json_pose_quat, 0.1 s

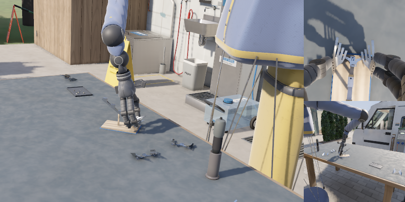R 504 21 52, -30 4 -95, 23 97 -3, 77, tips 0 -53 176, 15 45 178, -15 47 178. Base. Camera 560 1547 657, -8 -94 -32, -100 5 8
{"arm": {"position": [0.504, 0.021, 0.052], "rotation": [0.152, -0.119, -0.981, -0.003], "gripper": 0.077, "thumb": [0.000, -0.053, 0.176], "index": [0.015, 0.045, 0.178], "middle": [-0.015, 0.047, 0.178]}, "base": [0.000, 0.000, 0.000]}

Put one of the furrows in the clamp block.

{"arm": {"position": [0.504, 0.021, 0.050], "rotation": [0.151, -0.119, -0.981, -0.003], "gripper": 0.062, "thumb": [0.000, -0.032, 0.174], "index": [0.015, 0.029, 0.175], "middle": [-0.015, 0.030, 0.175]}}
